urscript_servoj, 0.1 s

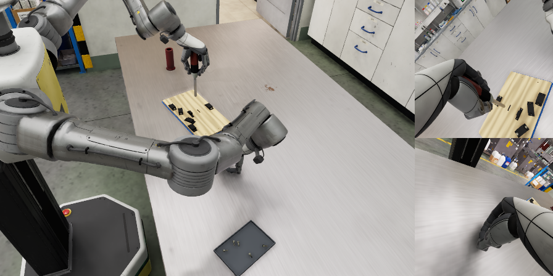R joints 73 48 -79 78 125 -82 -98, 615 -204 3, -2 -2 -100, -73 68 0, 0, tips 19 45 122, 20 57 123, 7 48 70, -11 45 62. L joints 105 68 -105 132 59 -56 83, 594 146 202, -3 4 -100, -96 26 3, 20, tips 15 -30 134, 25 -66 135, 7 -66 135, -11 -47 60. Torso joints 619. Base. Camera 327 -848 794, 22 70 -67, 95 -30 0
servoj([1.2776, 0.8333, -1.3721, 1.3620, 2.1734, -1.4389, -1.7164]) # right
rq_move(255) # right
set_thumb([0.019, 0.045, 0.122]) # right
set_index([0.020, 0.057, 0.123]) # right
set_middle([0.007, 0.048, 0.070]) # right
set_ring([-0.011, 0.045, 0.062]) # right
servoj([1.8321, 1.1832, -1.8323, 2.2984, 1.0273, -0.9712, 1.4488]) # left
rq_move(206) # left
set_thumb([0.015, -0.030, 0.134]) # left
set_index([0.025, -0.066, 0.135]) # left
set_middle([0.007, -0.066, 0.135]) # left
set_ring([-0.011, -0.047, 0.060]) # left
set_torso([0.619])
set_base([0.000, 0.000, 0.0000])

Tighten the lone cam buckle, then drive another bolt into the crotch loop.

servoj([1.2807, 0.8366, -1.3692, 1.3671, 2.1751, -1.4416, -1.7122]) # right
set_thumb([0.019, 0.049, 0.121]) # right
set_index([0.020, 0.054, 0.122]) # right
set_middle([0.007, 0.048, 0.069]) # right
set_ring([-0.012, 0.046, 0.062]) # right
servoj([1.8340, 1.1841, -1.8317, 2.2991, 1.0296, -0.9717, 1.4478]) # left
rq_move(243) # left
set_thumb([0.007, -0.060, 0.123]) # left
set_index([0.023, -0.051, 0.129]) # left
set_middle([0.006, -0.054, 0.129]) # left
